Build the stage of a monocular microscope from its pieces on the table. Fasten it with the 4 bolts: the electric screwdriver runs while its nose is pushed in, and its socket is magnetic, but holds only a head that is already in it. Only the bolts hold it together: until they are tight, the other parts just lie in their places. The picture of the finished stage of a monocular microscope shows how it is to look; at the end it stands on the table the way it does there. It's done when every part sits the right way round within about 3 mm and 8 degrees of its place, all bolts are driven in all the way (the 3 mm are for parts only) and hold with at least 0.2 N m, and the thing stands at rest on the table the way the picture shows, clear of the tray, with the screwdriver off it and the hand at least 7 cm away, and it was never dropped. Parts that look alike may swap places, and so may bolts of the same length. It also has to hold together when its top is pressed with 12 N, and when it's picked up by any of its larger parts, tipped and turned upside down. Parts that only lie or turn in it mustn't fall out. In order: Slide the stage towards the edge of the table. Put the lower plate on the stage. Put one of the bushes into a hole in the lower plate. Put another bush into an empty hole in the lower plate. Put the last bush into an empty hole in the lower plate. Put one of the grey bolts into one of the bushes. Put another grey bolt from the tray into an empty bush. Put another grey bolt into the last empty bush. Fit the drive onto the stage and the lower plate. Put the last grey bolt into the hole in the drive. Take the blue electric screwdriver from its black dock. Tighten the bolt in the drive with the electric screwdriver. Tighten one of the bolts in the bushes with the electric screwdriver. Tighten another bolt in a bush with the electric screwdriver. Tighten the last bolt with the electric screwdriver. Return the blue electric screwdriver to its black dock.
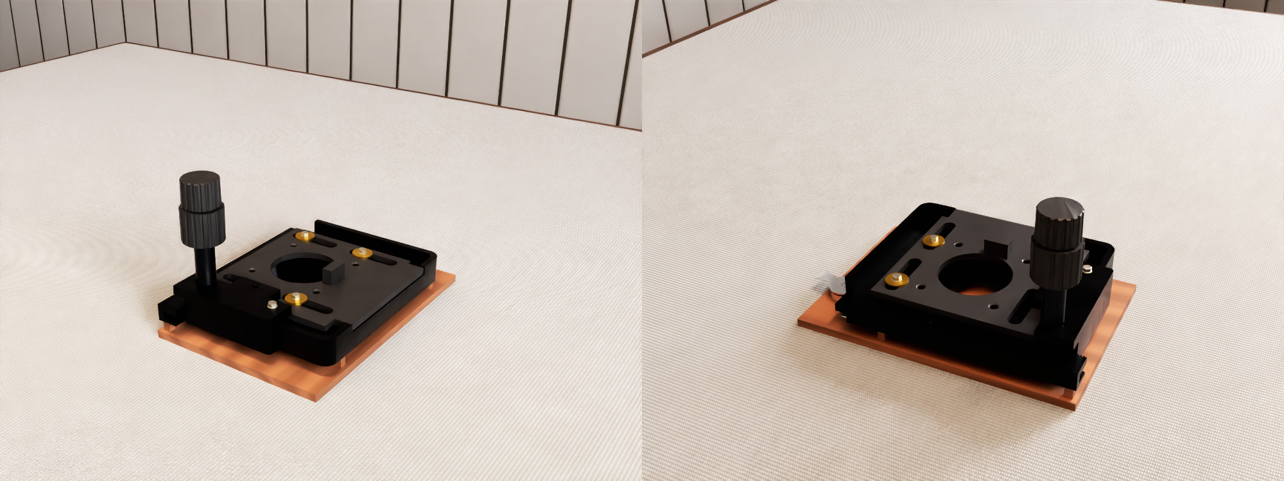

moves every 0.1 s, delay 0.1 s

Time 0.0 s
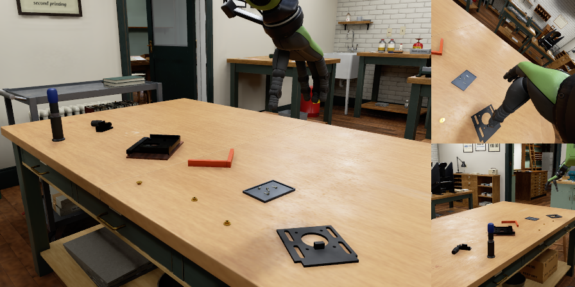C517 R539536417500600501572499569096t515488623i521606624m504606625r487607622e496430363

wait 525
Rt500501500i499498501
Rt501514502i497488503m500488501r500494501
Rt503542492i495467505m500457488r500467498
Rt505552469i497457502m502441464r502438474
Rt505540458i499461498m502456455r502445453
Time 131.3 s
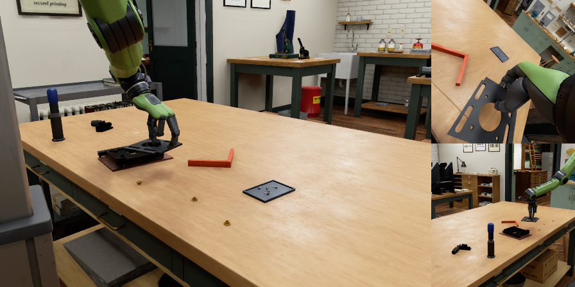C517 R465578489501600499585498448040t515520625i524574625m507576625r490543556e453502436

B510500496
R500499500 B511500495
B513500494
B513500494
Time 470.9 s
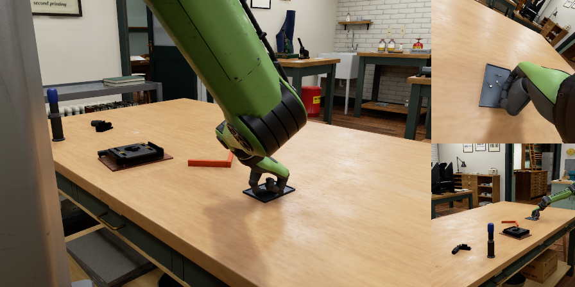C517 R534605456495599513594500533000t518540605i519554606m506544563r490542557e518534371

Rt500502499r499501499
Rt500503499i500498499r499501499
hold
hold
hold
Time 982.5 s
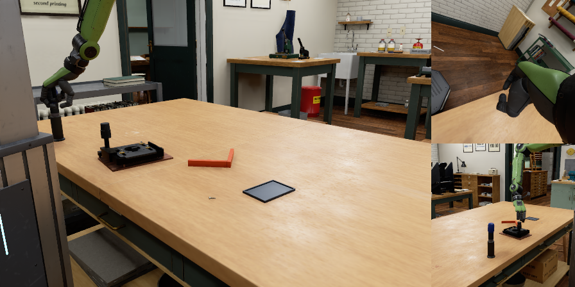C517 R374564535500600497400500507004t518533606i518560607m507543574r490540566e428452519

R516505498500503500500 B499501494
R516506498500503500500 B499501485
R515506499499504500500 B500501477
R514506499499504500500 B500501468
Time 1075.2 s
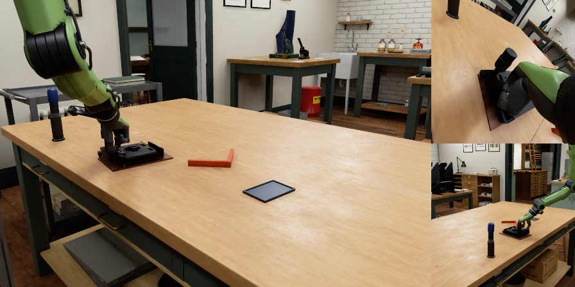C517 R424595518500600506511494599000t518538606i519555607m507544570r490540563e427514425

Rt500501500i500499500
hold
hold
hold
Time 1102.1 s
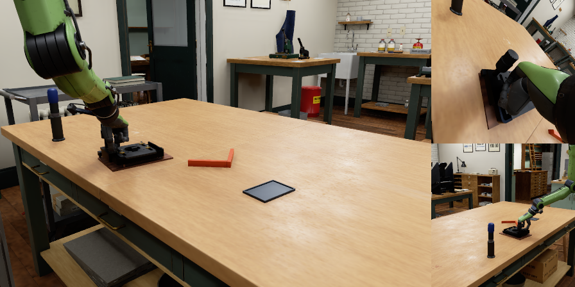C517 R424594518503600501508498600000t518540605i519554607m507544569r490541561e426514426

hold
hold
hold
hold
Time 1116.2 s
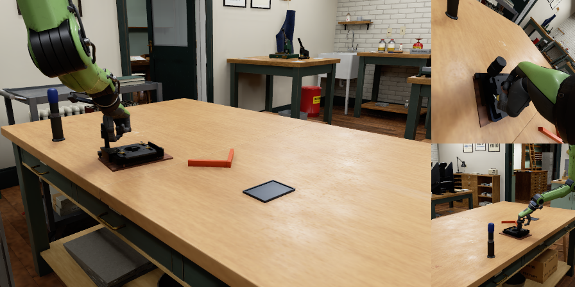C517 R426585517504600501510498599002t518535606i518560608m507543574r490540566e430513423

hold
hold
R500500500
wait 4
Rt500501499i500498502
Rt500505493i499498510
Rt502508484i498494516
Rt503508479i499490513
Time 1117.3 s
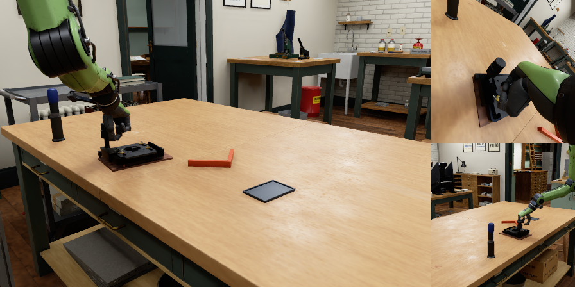C517 R426585517504600501510498599000t519541595i516558623m507543574r490540566e430513423

Rt503505482
Rt501502491
Rt500501496i501496499
Rt500500498
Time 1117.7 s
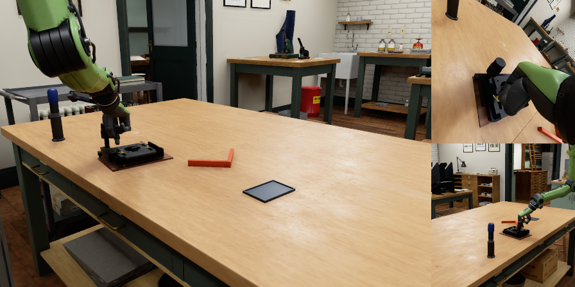C517 R426585517504600501510498599000t521544582i517549625m507543574r490540566e430513423

hold
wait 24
R500500500501500500500
R502501501504499500500
R505503501507498500500
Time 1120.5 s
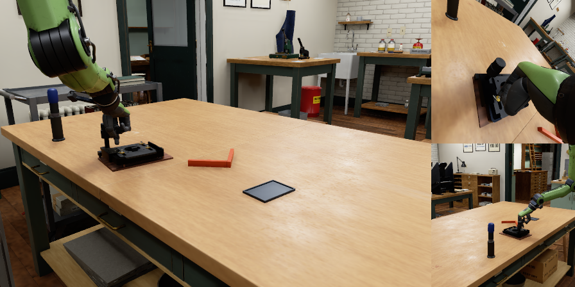C517 R426585518504600503510497599000t521544581i517548625m507543574r490540566e430513423

R508505500512496501500
R508506497514495501500
R507507492513495501500
R504506490510496501500
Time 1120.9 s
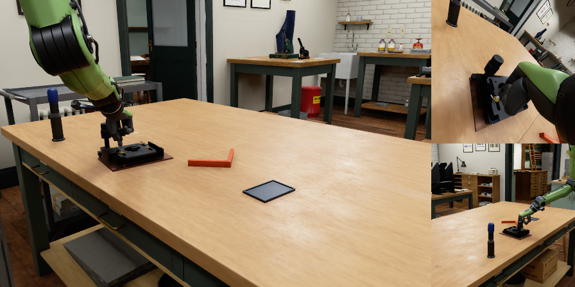C517 R429588517502598521503478598000t521544581i517548625m507543574r490540566e433511418

R501505491506497501500
R499504495503498500500
hold
hold
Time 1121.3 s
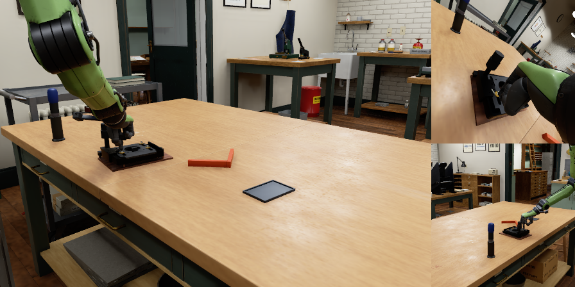C517 R430589515501596527500473596000t521544581i517548625m507543574r490540566e433510416

R500500500
hold
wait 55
R500501499501500501500
R501503499
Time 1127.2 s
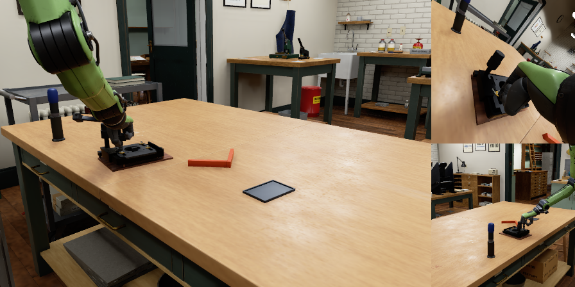C517 R430589515501596528501472596000t521544581i517548625m507543574r490540566e434510416

R501505499501500500500
R500504500
R499503500
R499502501
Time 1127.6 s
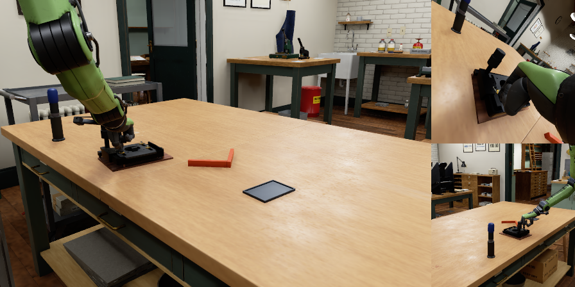C517 R430591515500596529500471596000t521544581i517548625m507543574r490540566e433511417

hold
R499501501
hold
R498500501
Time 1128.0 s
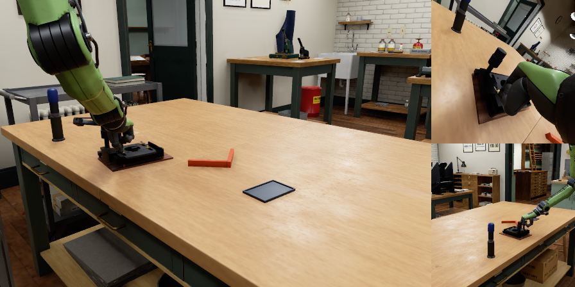C517 R429592515500596529501471596000t521544581i517548625m507543574r490540566e432511418

hold
R498499501
R499499500
hold
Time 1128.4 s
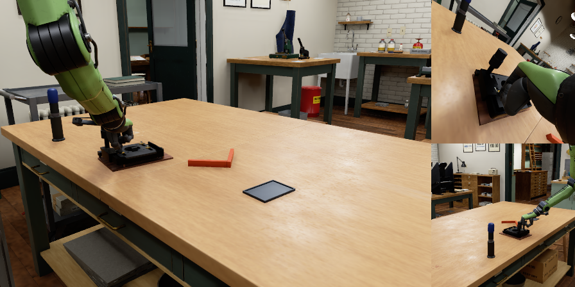C517 R429591515500596529500471596000t521544581i517548625m507543574r490540566e432511418

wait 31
R499500501
hold
R499501501
hold
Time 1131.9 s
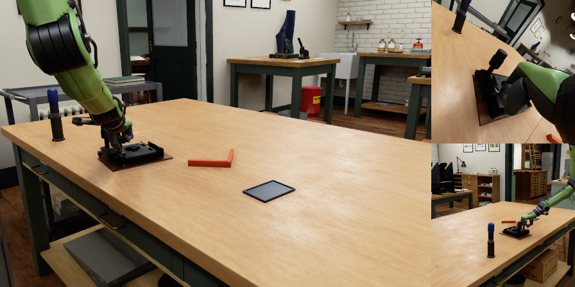C517 R429591515500596529500471596000t521544581i517548625m507543574r490540566e432511418

R499500500
R498500500
hold
hold
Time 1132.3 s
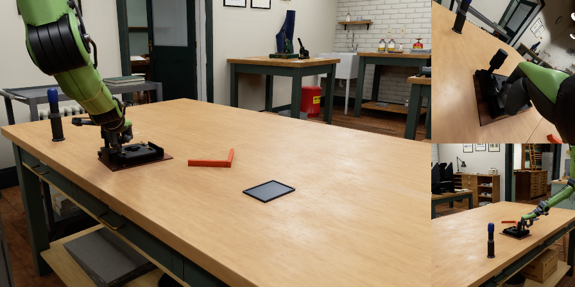C517 R428592515500596529500471596000t521544581i517548625m507543574r490540566e431511418

hold
hold
hold
hold
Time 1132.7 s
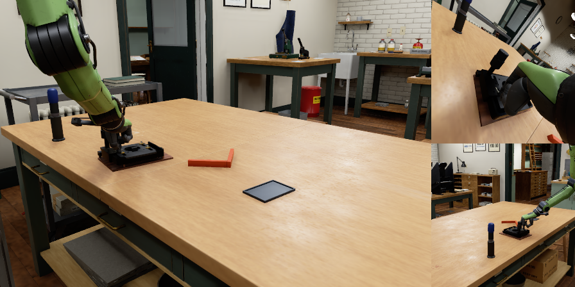C517 R428592516500596529500471596000t521544581i517548625m507543574r490540566e431511418

hold
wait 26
R499499501500500500500
hold
hold
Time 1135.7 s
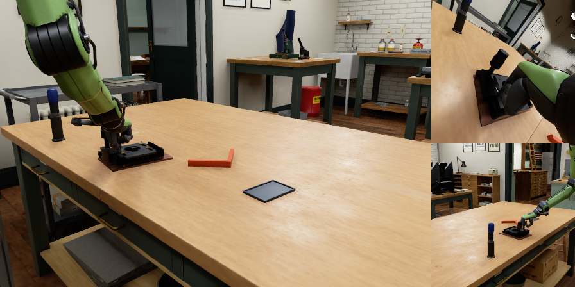C517 R428592516500596529500471596000t521544581i517548625m507543574r490540566e431511418

R499500501
R498500501
hold
hold
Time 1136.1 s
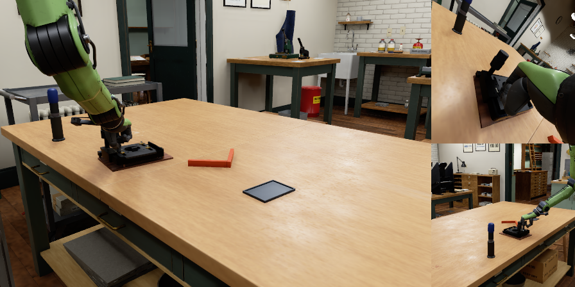C517 R427592516500596529500471596000t521544581i517548625m507543574r490540566e431512418

hold
hold
hold
hold
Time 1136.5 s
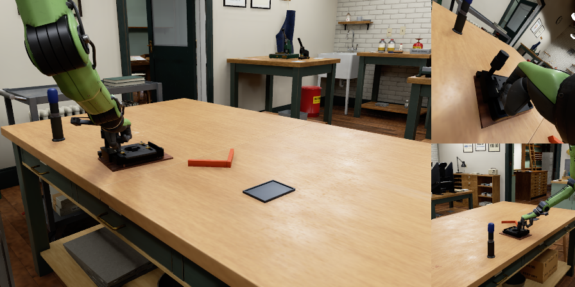C517 R427592516500596529500471596000t521544581i517548625m507543574r490540566e431512418

hold
hold
hold
hold
hold
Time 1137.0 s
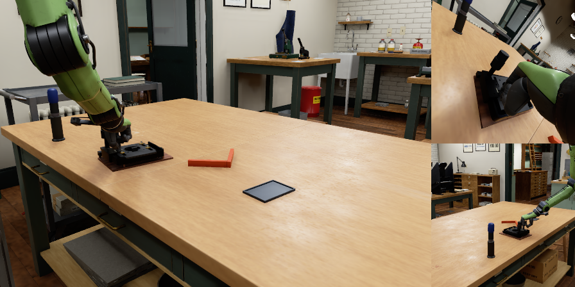C517 R427592516500596529500471596000t521544581i517548625m507543574r490540566e431512418

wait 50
R499500501
hold
hold
R499500500
hold
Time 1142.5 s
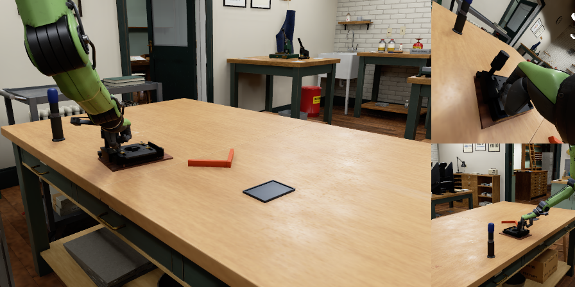C517 R427592516500596529500471596000t521544581i518548625m507543574r490540566e431512418

hold
hold
hold
hold
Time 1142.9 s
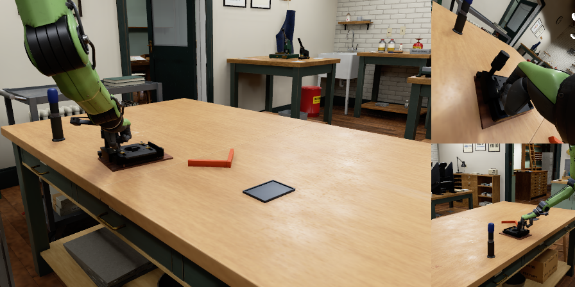C517 R427592516500596529500471596000t521544581i518548624m507543574r490540566e431512418

hold
Ri499500500
Ri499499500
hold
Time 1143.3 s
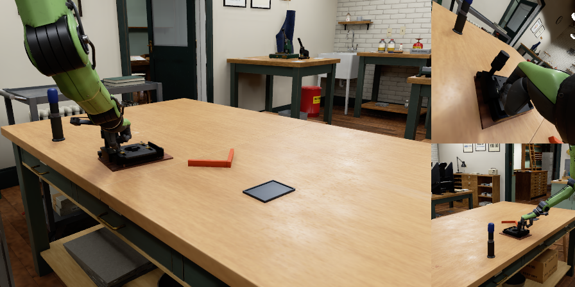C517 R427592516500596529500471596000t521544581i517548625m507543574r490540566e431512418

Ri500499500
Ri500501500
hold
hold
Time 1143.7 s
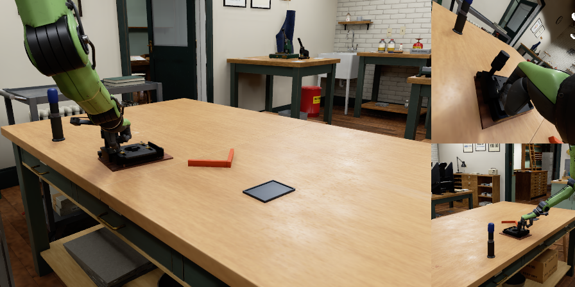C517 R427592516500596529500471596000t521544581i517547624m507543574r490540566e431512418

hold
hold
hold
hold
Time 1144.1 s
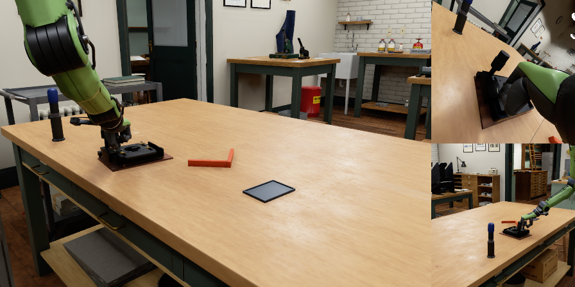C517 R427592516500596529500471596000t521544581i517547624m507543574r490540566e431512418

hold
hold
hold
hold
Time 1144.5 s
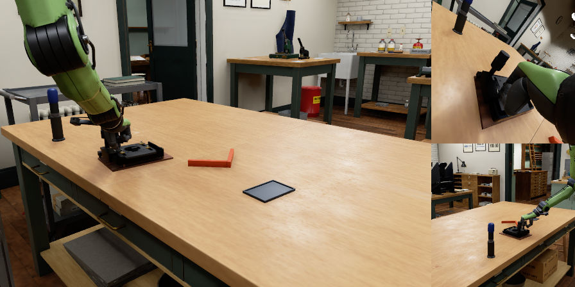C517 R427592516500596529500471596000t521544581i517548624m507543574r490540566e431512418

hold
hold
hold
hold
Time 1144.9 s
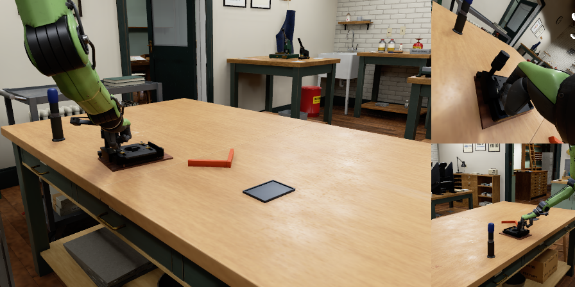C517 R427592516500596529500471596000t521544581i517548624m507543574r490540566e431512418

hold
hold
hold
hold
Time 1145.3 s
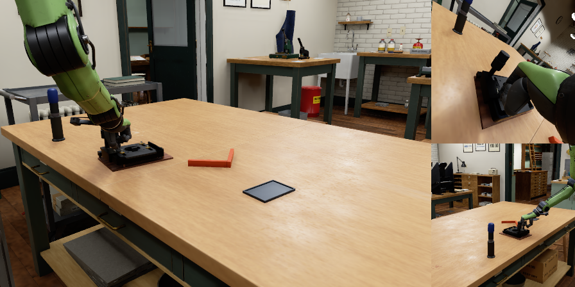C517 R427592516500596529500471596000t521544581i517548624m507543574r490540566e431512418

hold
R501500500
R501499499
R502498499
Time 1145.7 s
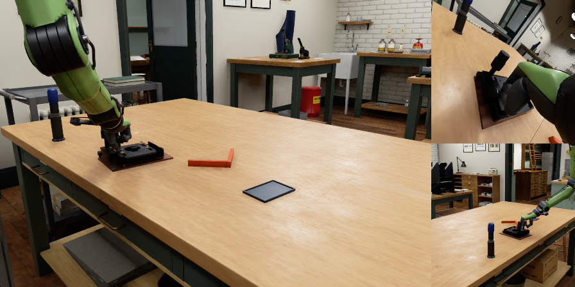C517 R427592516500596529500471596000t521544581i517548624m507543574r490540566e431512418

R502497498
R502495498
R502493498
R502490498
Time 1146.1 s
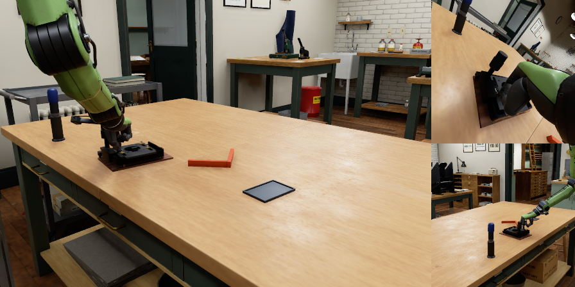C517 R428590516500596529500471596000t521544581i517548624m507543574r490540566e432511417

R501489498
R500489499
R500491499
R500495499500500500500
